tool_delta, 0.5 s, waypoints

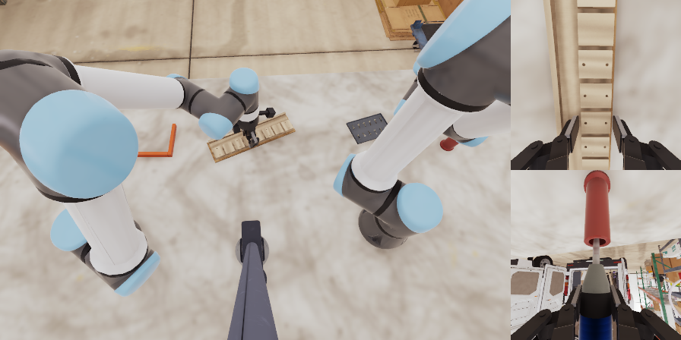R 700 651 476, 85 47 -26, 29 0 96, 36. L -25 800 487, 1 100 0, 41 0 -91, 48. Camera 841, 0 91 41, 100 0 0

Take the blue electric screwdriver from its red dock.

R407496425485500492490 L500500496
